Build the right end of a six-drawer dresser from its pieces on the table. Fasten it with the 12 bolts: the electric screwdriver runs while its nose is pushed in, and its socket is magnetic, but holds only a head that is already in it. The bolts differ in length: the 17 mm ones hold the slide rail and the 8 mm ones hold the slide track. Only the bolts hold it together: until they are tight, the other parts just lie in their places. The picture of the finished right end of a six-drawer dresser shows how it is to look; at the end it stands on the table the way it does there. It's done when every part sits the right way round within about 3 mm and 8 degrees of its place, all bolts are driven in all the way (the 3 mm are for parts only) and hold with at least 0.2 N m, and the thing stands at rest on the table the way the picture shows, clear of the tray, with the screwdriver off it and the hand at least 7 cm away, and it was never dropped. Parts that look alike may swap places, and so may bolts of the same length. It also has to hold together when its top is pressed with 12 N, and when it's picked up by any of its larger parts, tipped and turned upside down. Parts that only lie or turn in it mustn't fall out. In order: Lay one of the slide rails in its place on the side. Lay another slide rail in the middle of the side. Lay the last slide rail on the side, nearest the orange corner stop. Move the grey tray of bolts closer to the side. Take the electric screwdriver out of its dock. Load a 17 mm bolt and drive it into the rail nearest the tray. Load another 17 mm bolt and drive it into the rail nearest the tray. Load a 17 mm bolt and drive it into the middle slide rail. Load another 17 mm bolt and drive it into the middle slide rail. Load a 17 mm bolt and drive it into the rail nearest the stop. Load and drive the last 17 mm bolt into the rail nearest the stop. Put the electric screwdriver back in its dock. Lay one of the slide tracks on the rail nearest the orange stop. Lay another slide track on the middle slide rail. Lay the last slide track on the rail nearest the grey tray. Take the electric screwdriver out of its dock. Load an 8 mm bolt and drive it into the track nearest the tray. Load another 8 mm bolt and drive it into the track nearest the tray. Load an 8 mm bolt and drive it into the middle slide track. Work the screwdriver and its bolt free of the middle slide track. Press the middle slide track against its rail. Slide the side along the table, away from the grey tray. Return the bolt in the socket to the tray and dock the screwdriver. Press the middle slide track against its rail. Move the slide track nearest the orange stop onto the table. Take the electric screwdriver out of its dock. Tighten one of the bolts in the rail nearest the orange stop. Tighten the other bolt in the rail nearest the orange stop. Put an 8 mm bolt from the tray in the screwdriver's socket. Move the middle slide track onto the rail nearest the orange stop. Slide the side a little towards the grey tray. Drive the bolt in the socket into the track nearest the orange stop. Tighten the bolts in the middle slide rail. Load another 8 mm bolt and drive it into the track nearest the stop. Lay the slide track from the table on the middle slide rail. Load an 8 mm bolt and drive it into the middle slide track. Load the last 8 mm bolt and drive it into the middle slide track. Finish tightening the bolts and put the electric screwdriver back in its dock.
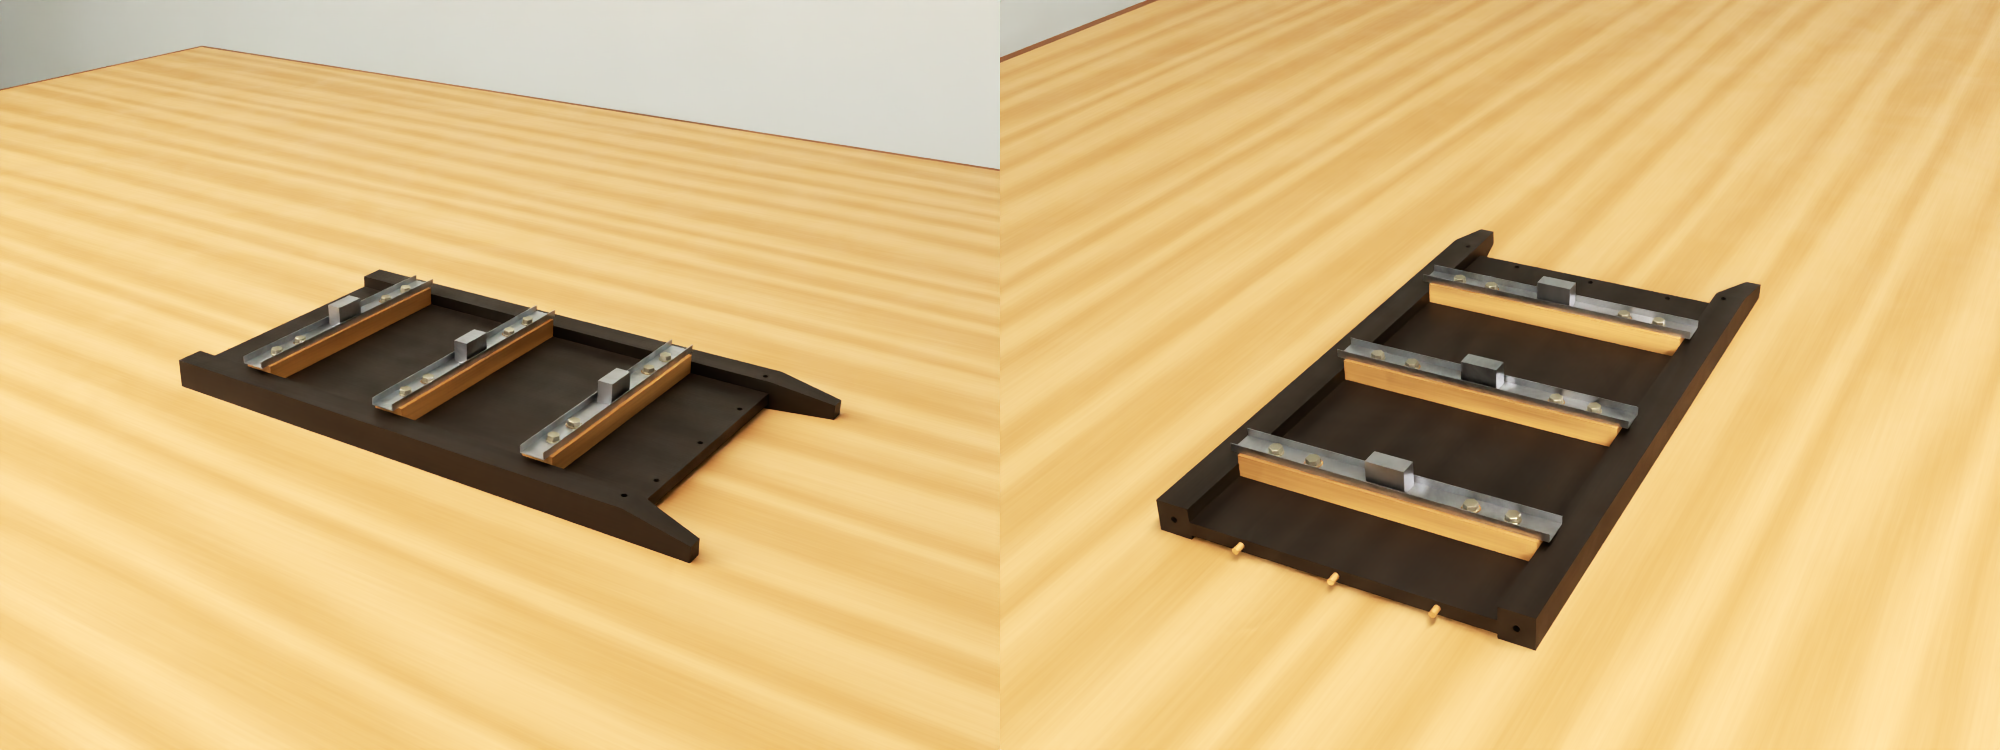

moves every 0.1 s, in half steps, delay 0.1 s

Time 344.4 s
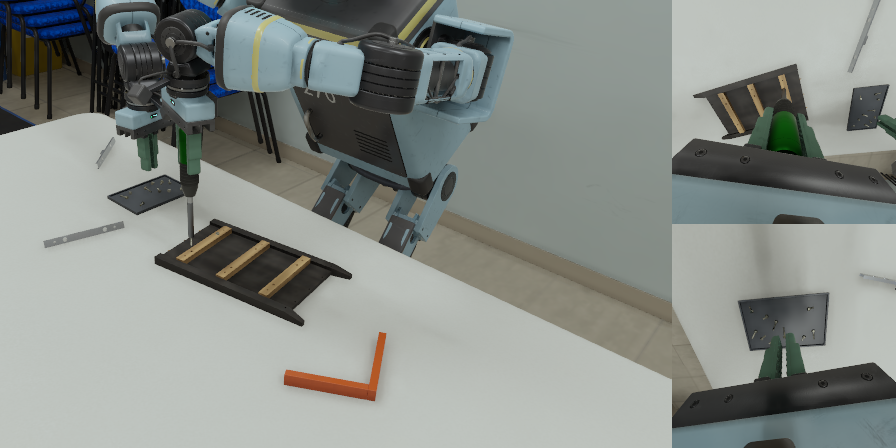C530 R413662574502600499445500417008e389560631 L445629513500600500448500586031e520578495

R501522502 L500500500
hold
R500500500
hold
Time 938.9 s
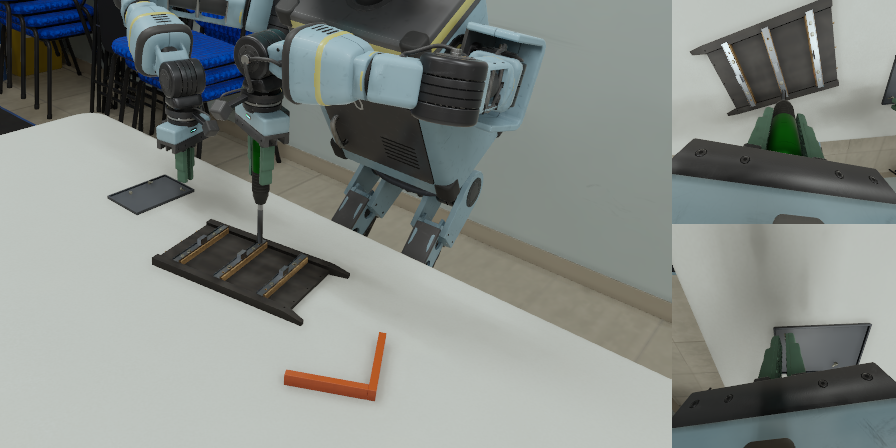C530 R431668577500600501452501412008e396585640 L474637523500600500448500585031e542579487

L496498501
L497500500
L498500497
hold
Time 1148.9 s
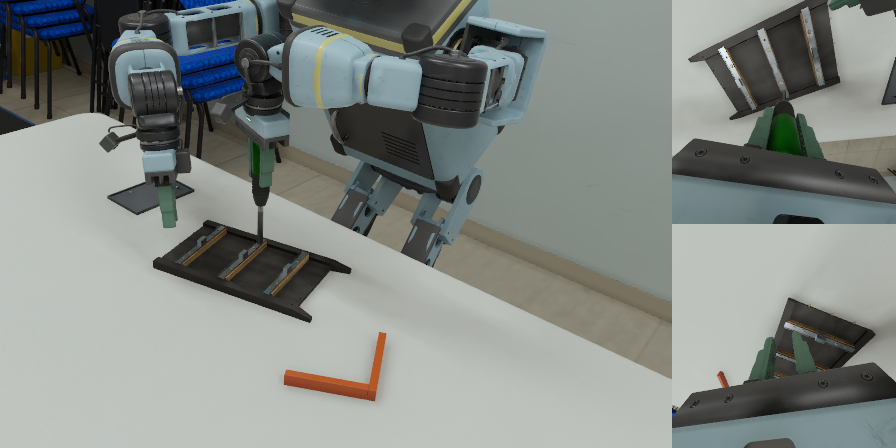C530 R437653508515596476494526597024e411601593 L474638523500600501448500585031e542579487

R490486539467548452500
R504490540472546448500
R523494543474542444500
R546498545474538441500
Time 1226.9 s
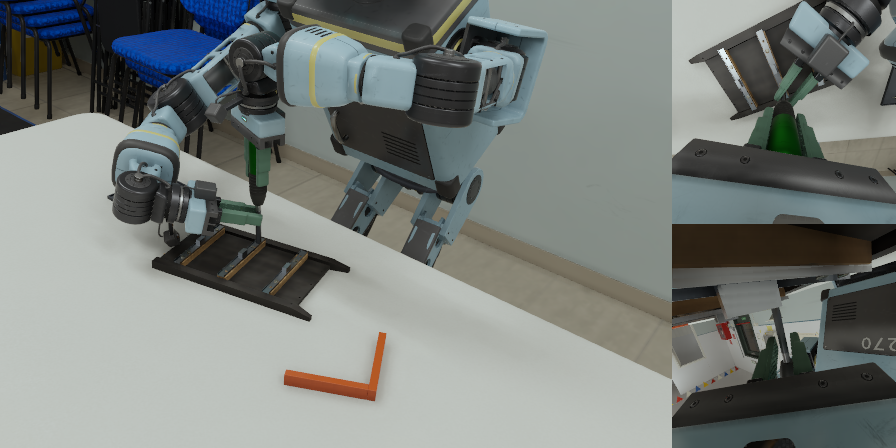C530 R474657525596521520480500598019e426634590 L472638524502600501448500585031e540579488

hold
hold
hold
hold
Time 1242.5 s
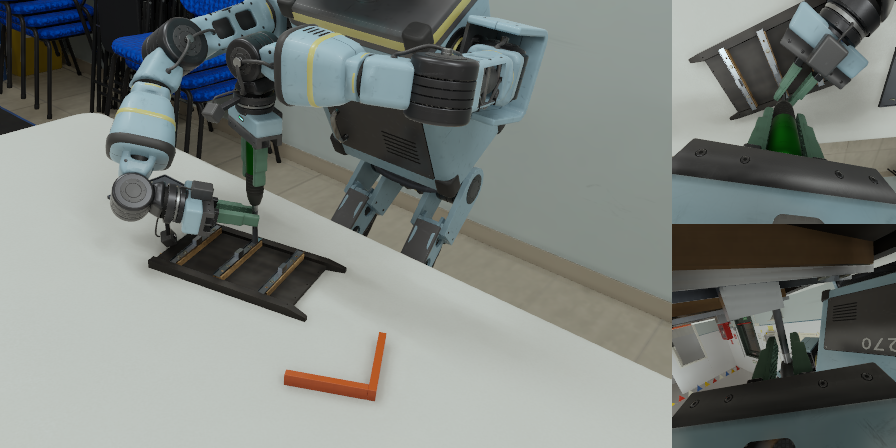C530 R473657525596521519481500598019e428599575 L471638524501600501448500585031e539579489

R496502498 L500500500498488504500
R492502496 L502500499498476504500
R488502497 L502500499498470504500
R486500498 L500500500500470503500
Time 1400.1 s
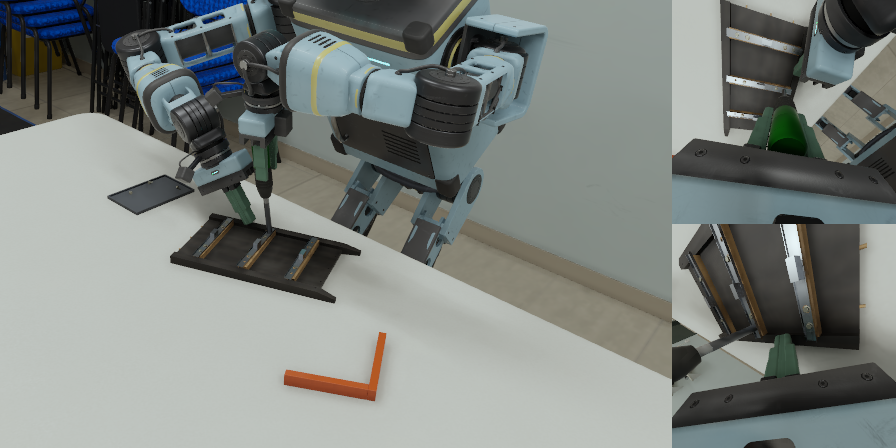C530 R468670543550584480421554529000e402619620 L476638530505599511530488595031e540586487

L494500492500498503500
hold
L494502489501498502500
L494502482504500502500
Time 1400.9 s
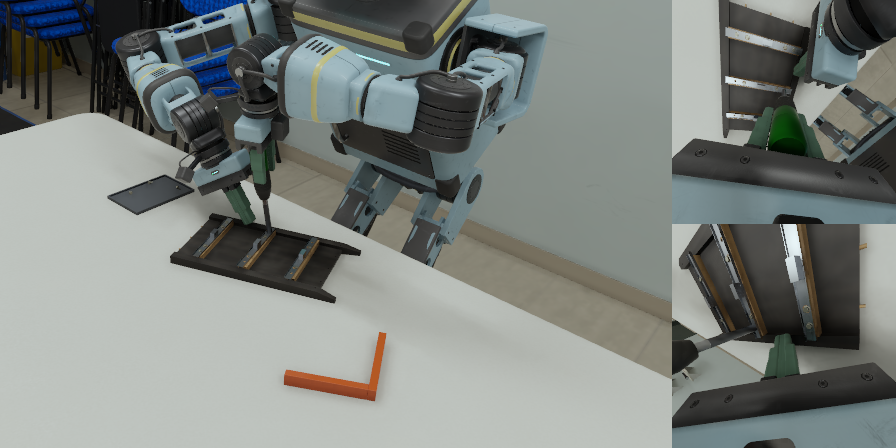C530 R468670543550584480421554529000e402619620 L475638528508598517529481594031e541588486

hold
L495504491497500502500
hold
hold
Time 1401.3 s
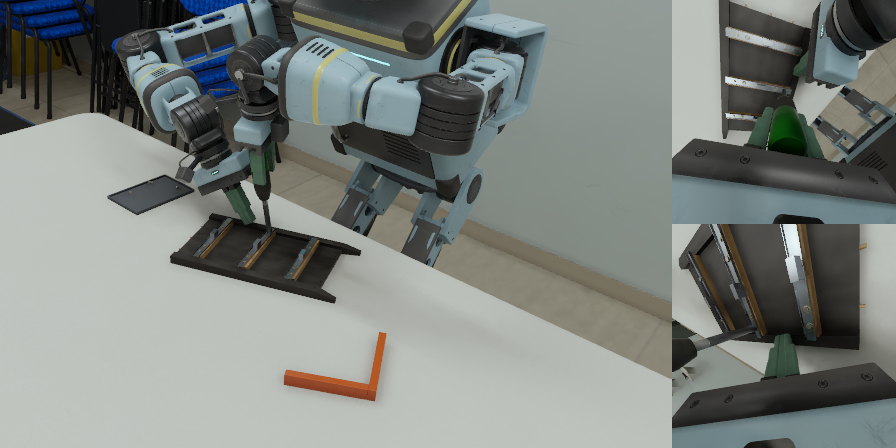C530 R468670543550584480421554529000e402619620 L475638528507598519529480594031e541589486

hold
hold
hold
hold
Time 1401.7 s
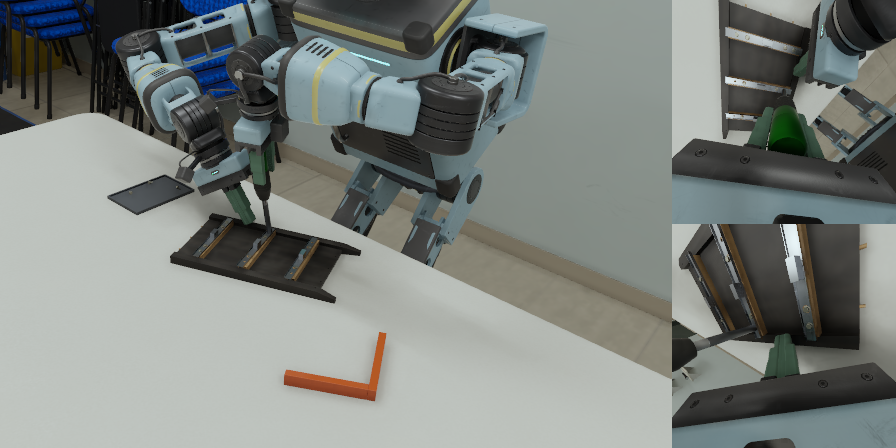C530 R468670543550584480421554529000e402619620 L475638528507598519529480593031e541589486

hold
hold
hold
hold
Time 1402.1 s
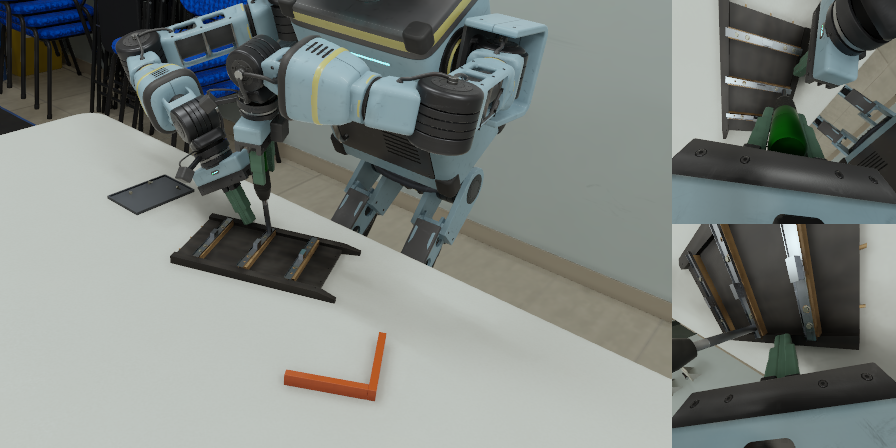C530 R468670543550584480421554529000e402619620 L475638528507598519529480594031e541589486

hold
hold
hold
hold
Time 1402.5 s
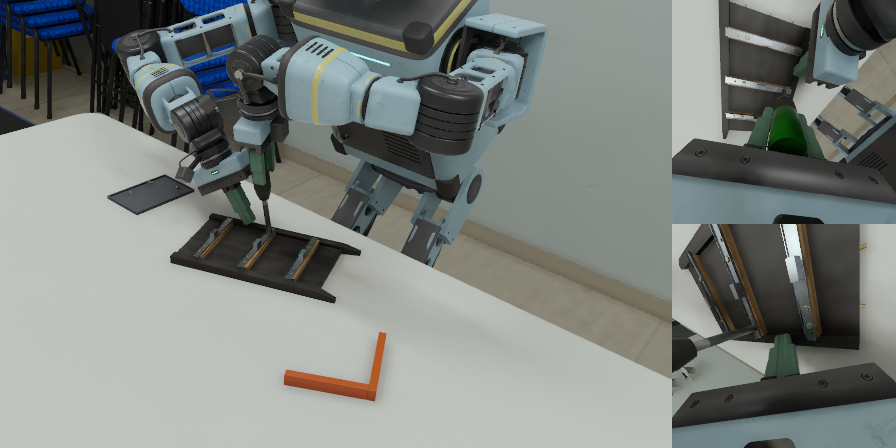C530 R468670543550584480421554529000e402619620 L475638528507598518529480594031e541589486

hold
hold
hold
hold
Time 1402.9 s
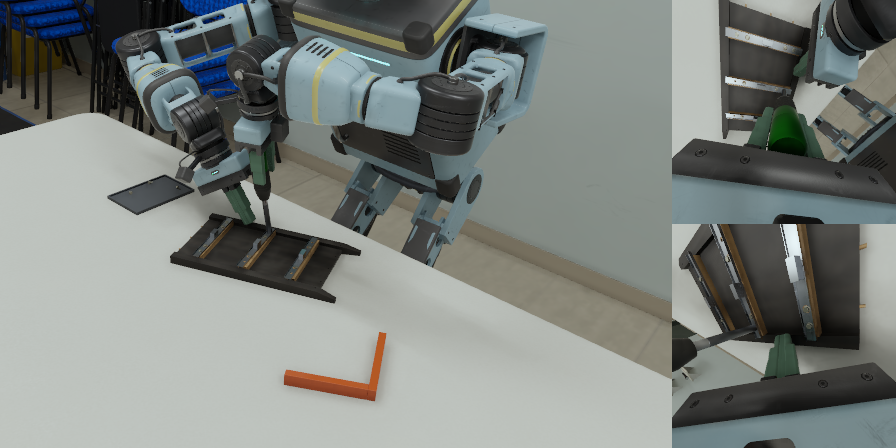C530 R468670543550584480421554529000e402619620 L475638528507598519529480594031e541589486

hold
hold
hold
hold
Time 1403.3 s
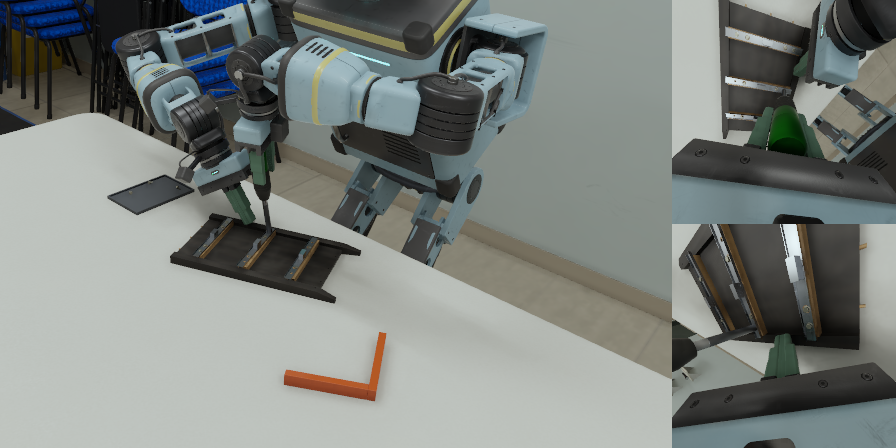C530 R468670543550584480421554529000e402619620 L475638528507598519529480594031e541589486

hold
hold
hold
hold
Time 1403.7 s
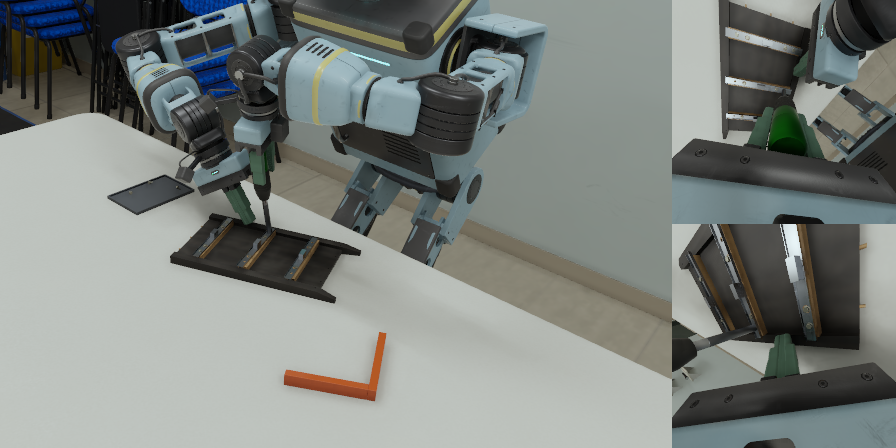C530 R468670543550584480421554529000e402619620 L475638528507598519529480594031e541589486

hold
hold
hold
hold
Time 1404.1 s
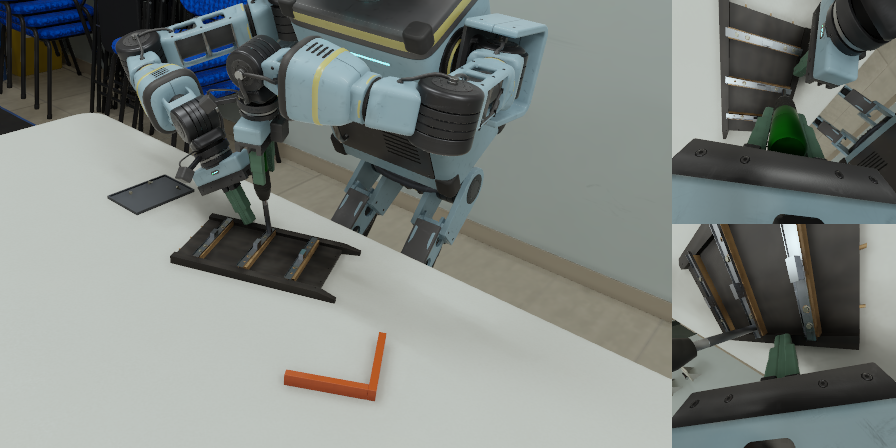C530 R468670543550584480421554529000e402619620 L475638528507598519529480593031e541589486

hold
hold
hold
hold
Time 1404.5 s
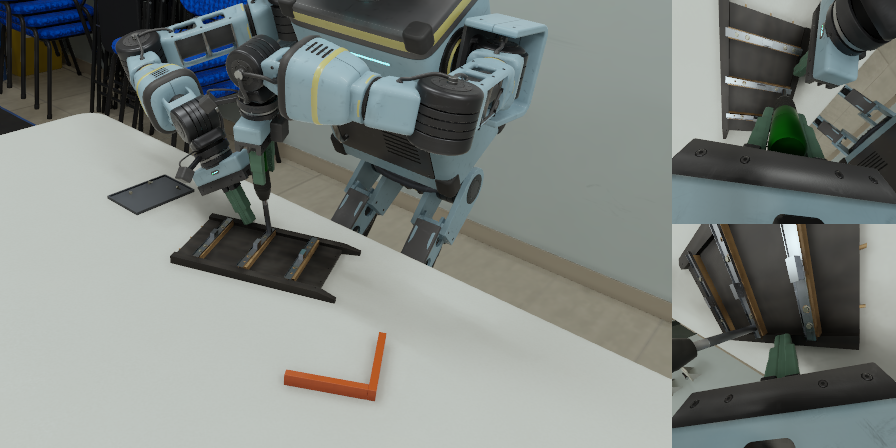C530 R468670543550584480421554529000e402619620 L475638528507598519529480594031e541589486

hold
hold
hold
hold
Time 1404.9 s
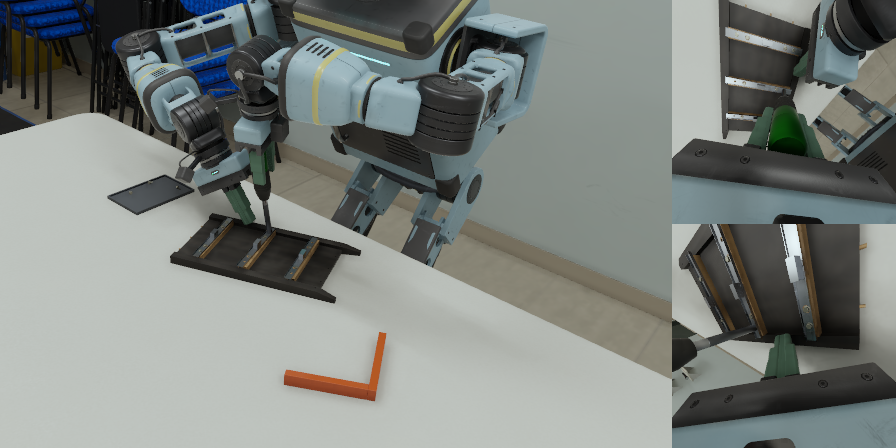C530 R468670543550584480421554529000e402619620 L475638528507598519529480593031e542589486

hold
hold
hold
hold
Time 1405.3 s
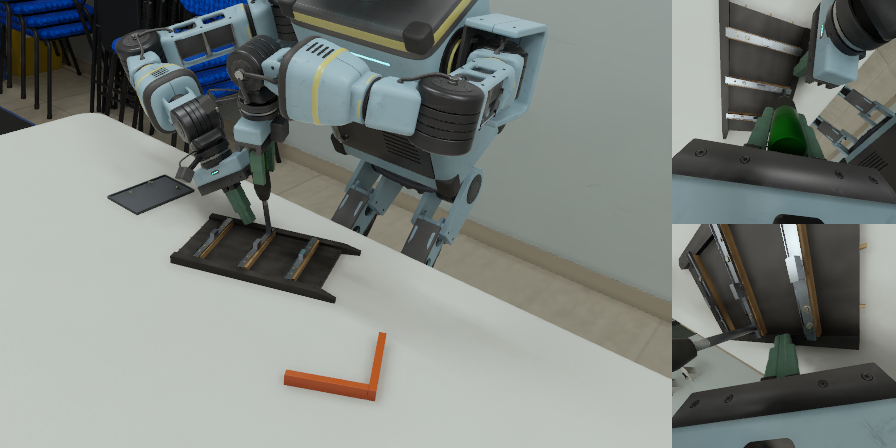C530 R468670543550584480421554529000e402619620 L475638528507598519529480594031e541589486

hold
hold
L497504492
L498502497
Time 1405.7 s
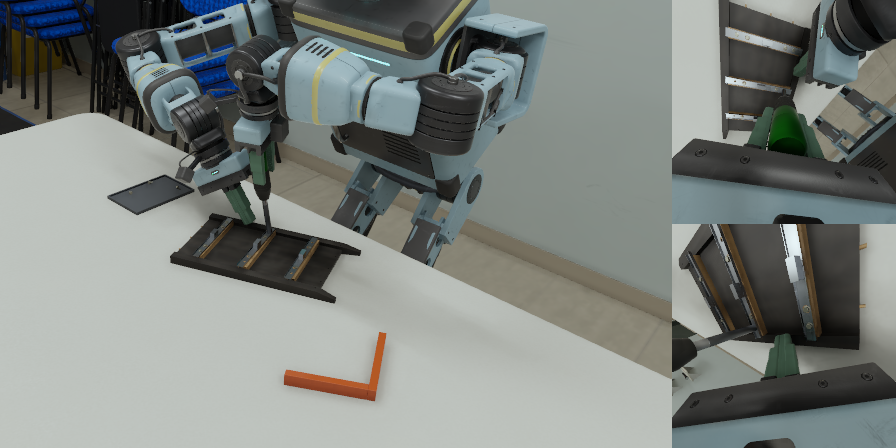C530 R468670543550584480421554529000e402619620 L475638528507598519529480594031e541589486

L498500501498500501500
L498498501498500501500
L498496501498500501500
L498496501498500501500
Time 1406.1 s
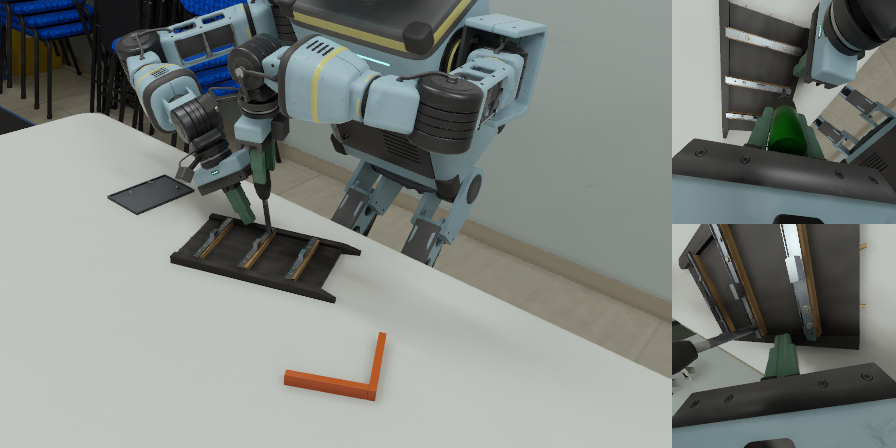C530 R468670543550584480421554529000e402619620 L475638529507598517529482594031e541588486

L498496501498500501500
Le500490500
Re505514496 L498498497
hold
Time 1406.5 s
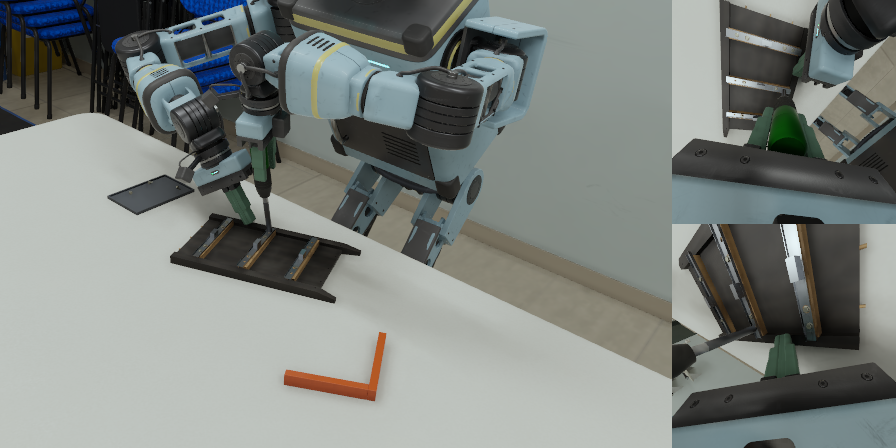C530 R468670543550584480421554529000e402619620 L475638529506599515529483594031e541587487

hold
hold
hold
hold
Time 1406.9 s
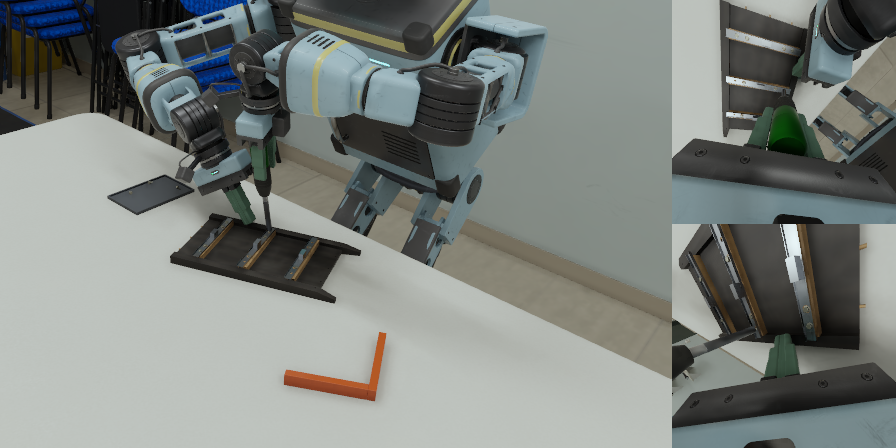C530 R468670543550584480421554529000e402619620 L475637529506599516529483594031e541586487

hold
hold
hold
hold
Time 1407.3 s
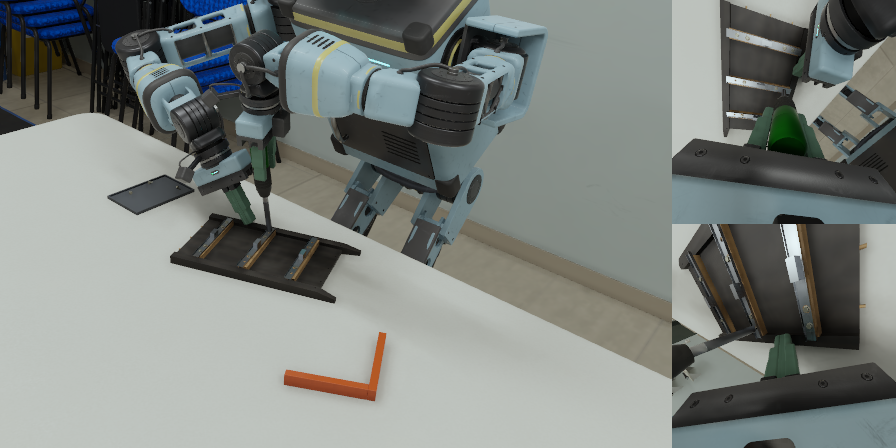C530 R468670543550584480421554529000e402619620 L475637529506599516529483594031e541586487

hold
hold
hold
hold
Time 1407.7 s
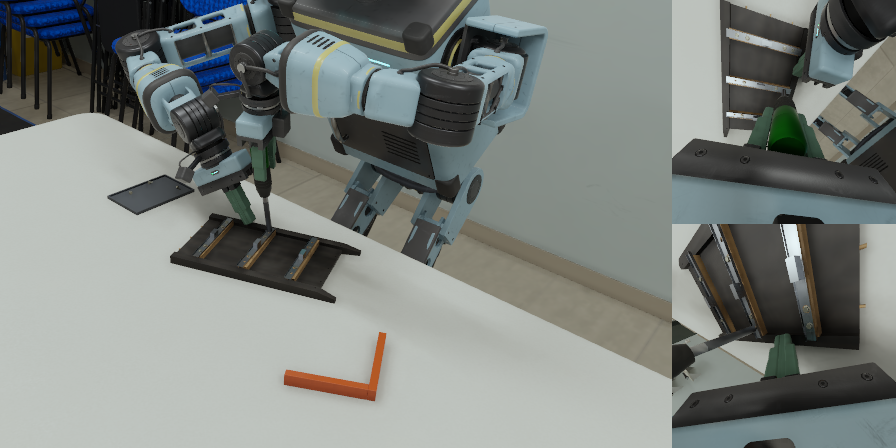C530 R468670543550584480421554529000e402619620 L475637529506599516529483594031e541586487

hold
hold
hold
L498498501498498501500
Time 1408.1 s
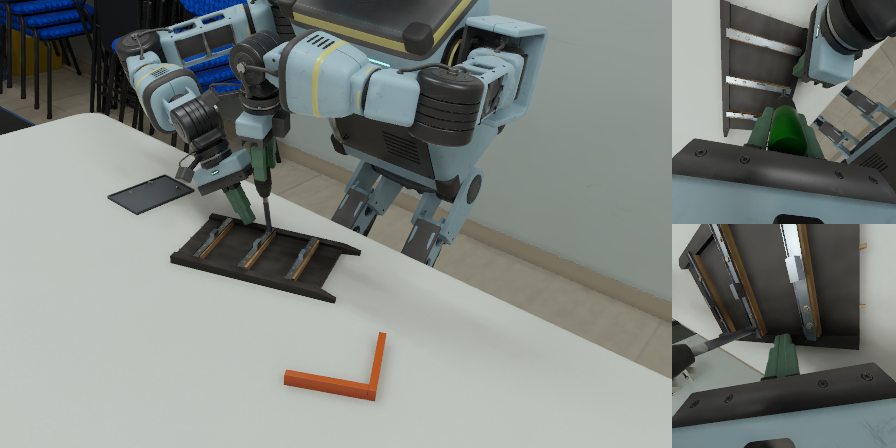C530 R468670543550584480421554529000e402619620 L475637529506599515529483594031e541586487

L501496504495498504500
L502494509491500505500
L502494509488500504500
L501492512487500503500
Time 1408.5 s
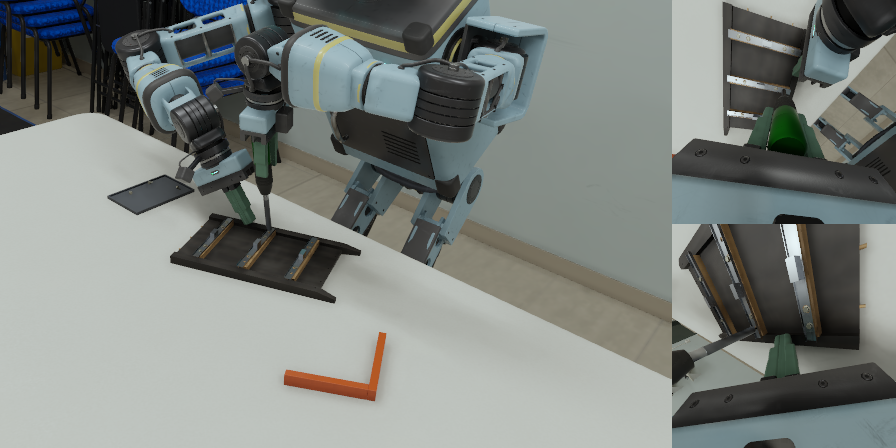C530 R468670543550584480421554529000e402619620 L476636531504599510529489595031e541584487

L503492513487500503500
L502494509
hold
hold
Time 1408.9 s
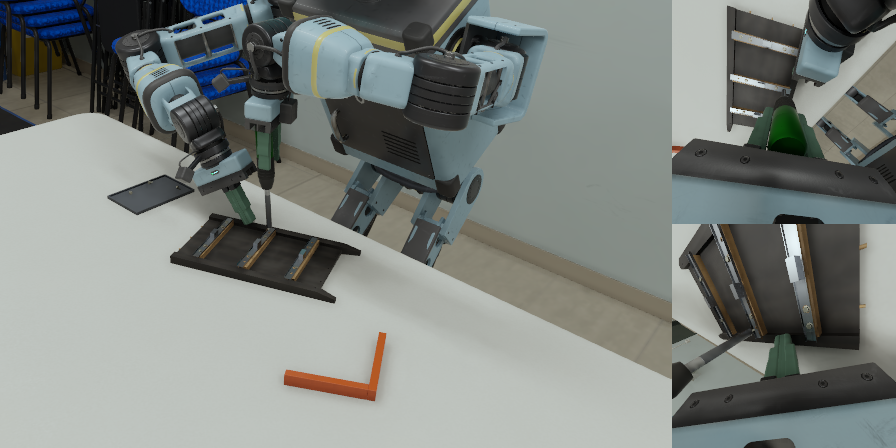C530 R468670543550584480421554529000e402619620 L477635534502600502529497596031e539581488

L496502495500500500500
L498500497
hold
hold
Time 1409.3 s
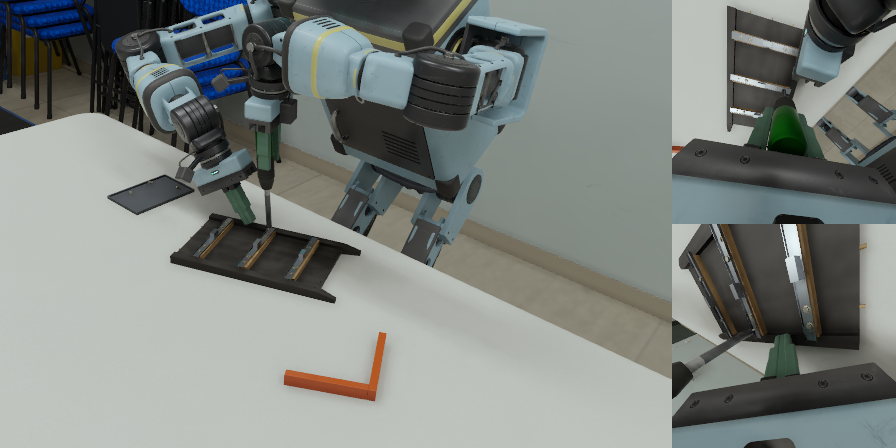C530 R468670543550584480421554529000e402619620 L477635534502600502529497596031e539581488

hold
hold
hold
hold
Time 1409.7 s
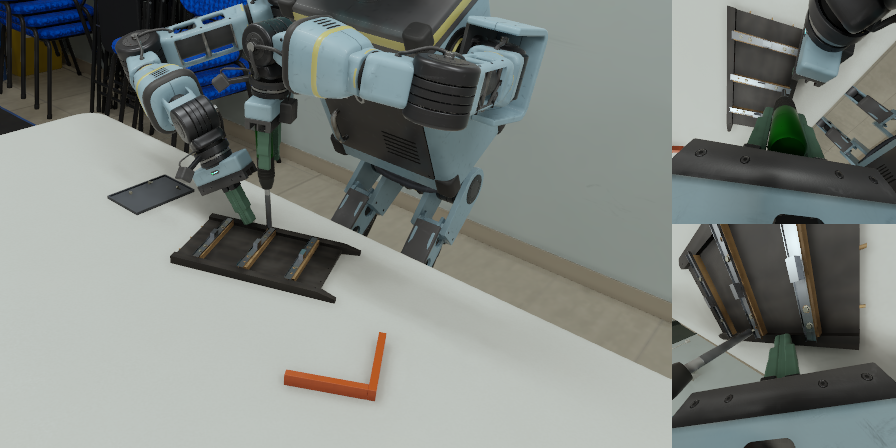C530 R468670543550584480421554529000e402619620 L477635534502600502529497596031e539581488

hold
hold
hold
hold
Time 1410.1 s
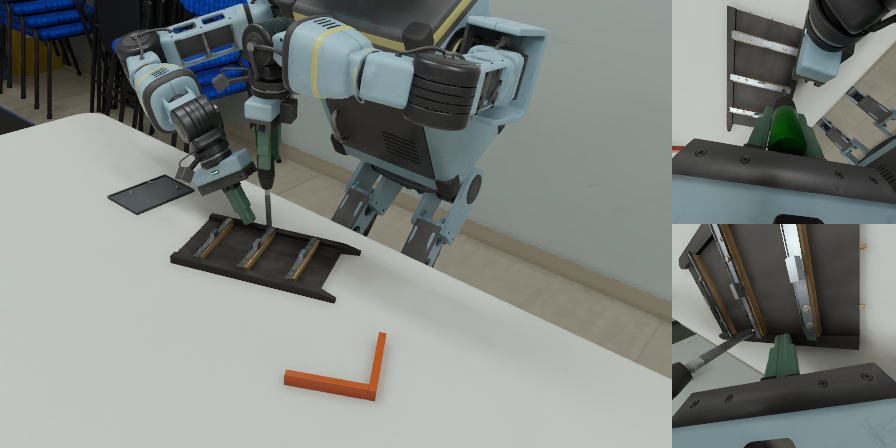C530 R468670543550584480421554529000e402619620 L477635534502600502529497596031e539581488

hold
hold
hold
hold
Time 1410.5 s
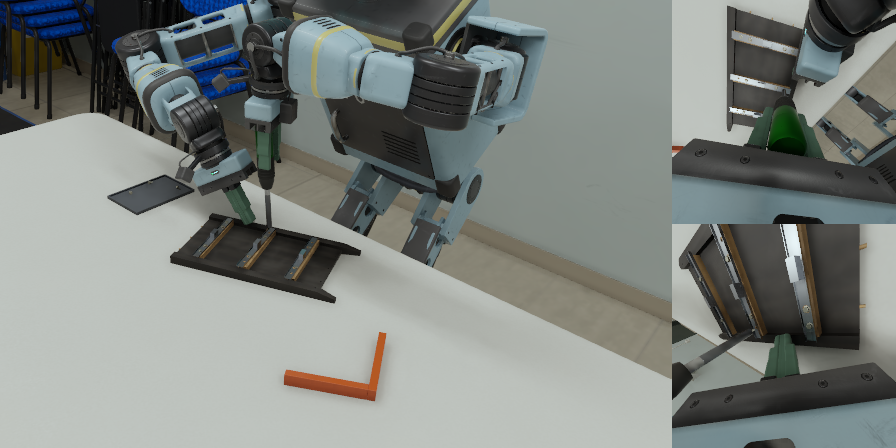C530 R468670543550584480421554529000e402619620 L477635534502600502529497596031e539581488

hold
hold
hold
hold
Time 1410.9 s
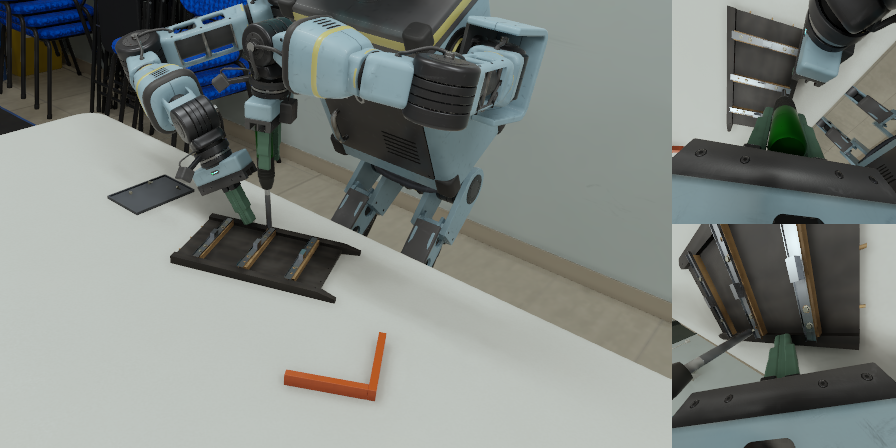C530 R468670543550584480421554529000e402619620 L477635534502600502529497596031e539581488

hold
hold
hold
hold
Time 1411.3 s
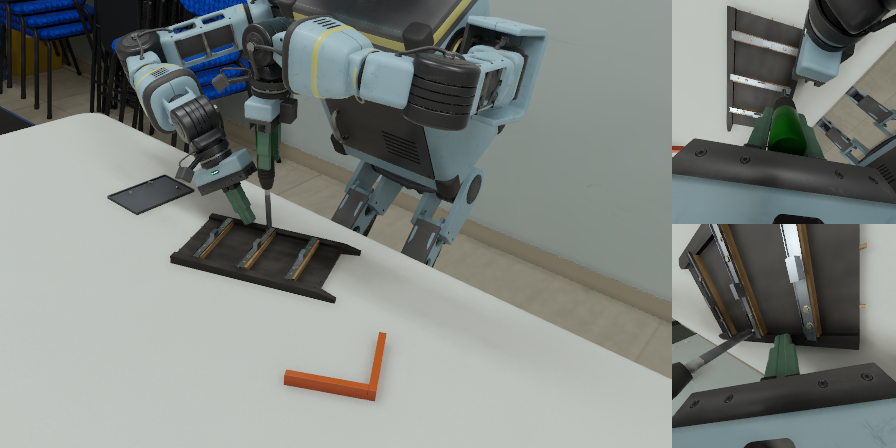C530 R468670543550584480421554529000e402619620 L477635534502600502529497596031e539581488

hold
hold
hold
hold
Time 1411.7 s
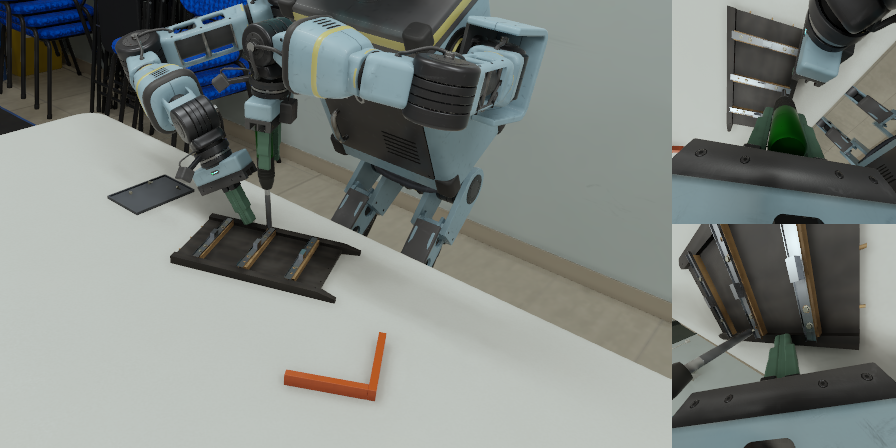C530 R468670543550584480421554529000e402619620 L477635534502600502529497596031e539581488

hold
hold
hold
hold
